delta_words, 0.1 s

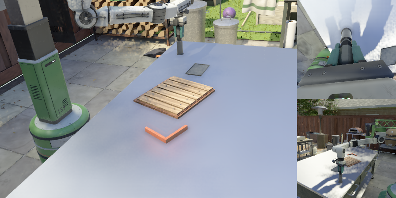R 131 668 1957, 0 100 0, 83 0 -56, 32. Base. Camera 1559, -5 50 87, 99 10 0

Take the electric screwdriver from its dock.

R right 0 close 32 B500500500
